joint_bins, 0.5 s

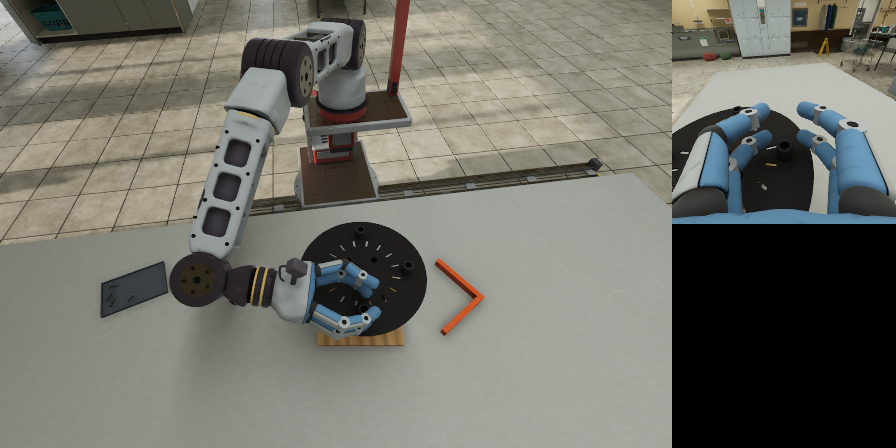R joints 23 70 48 71 95 -30, 1037 -63 212, 17 95 -24, 98 -18 -1, 29, tips 18 -23 146, 18 22 147, -18 23 146, -18 -23 146. Torso joints 380. Base. Camera 1235 -125 672, -62 6 -78, 13 99 -3

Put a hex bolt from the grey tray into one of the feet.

128 126 127 128 129 131 66 128 126 129 128 131 129 128 130 129 128 126 129 128 128 128 128
